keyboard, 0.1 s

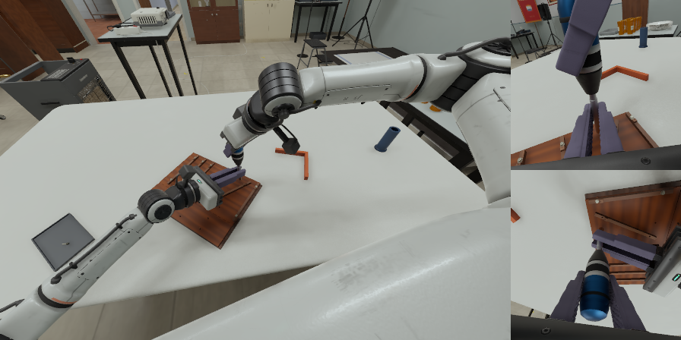R -62 339 365, -39 83 40, -71 0 -70, 37. L -52 435 358, 66 34 67, 71 1 -71, 10. Base. Head -20 50. Camera 499, 0 77 64, 100 0 0

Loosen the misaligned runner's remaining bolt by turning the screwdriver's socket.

R> d1 w1 e4 x10 L> x10
